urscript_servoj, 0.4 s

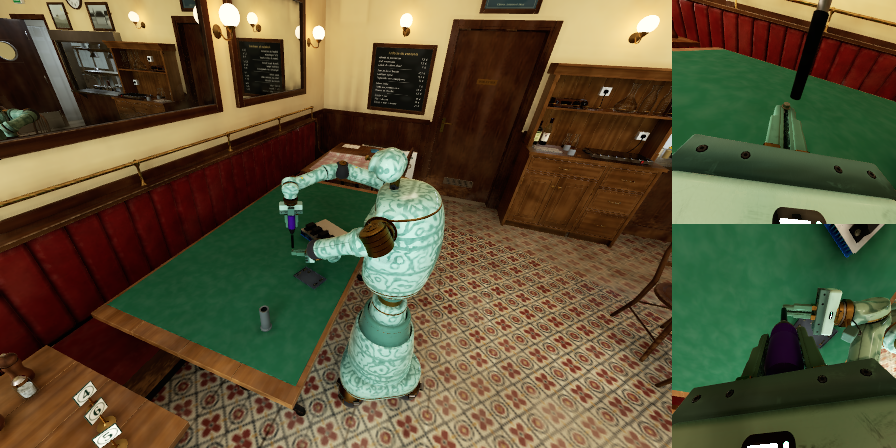R joints 107 3 -105 65 -105 98 -90, 547 1 250, 0 0 -100, -87 -50 0, 37. L joints 67 -8 -126 69 39 -127 -6, 537 6 81, 96 26 -9, 26 -97 0, 4. Torso joints 330. Base. Camera -81 1052 996, 30 -80 -52, -93 -37 4
servoj([1.8687, 0.0544, -1.8319, 1.1317, -1.8284, 1.7030, -1.5787]) # right
rq_move(169) # right
servoj([1.1775, -0.1344, -2.1972, 1.1995, 0.6786, -2.2107, -0.1031]) # left
rq_move(246) # left
set_torso([0.330])
set_base([0.000, 0.000, 0.0000])

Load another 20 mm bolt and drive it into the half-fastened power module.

servoj([1.8699, 0.0563, -1.8301, 1.1333, -1.8269, 1.7038, -1.5795]) # right
rq_move(192) # right
servoj([1.1935, -0.1414, -2.1753, 1.2105, 0.6878, -2.2190, -0.1231]) # left
rq_move(254) # left
set_base([0.000, 0.000, -0.0001])
